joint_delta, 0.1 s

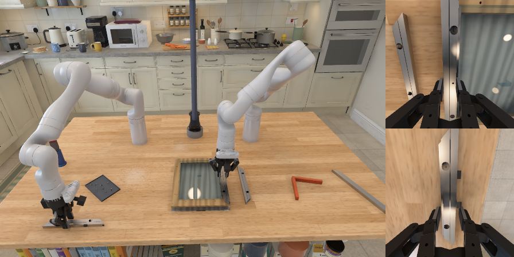R joints -20 56 -5 69 5 55 105, 636 -506 35, -1 0 -100, 100 2 -1, 36. L joints -6 50 -56 108 53 52 103, 433 117 66, 1 -2 -100, -1 -100 2, 23. Camera 1246 -21 798, -86 1 -52, 2 100 -2

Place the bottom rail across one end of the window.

R500500500500500500500464 L503503504501504496496477
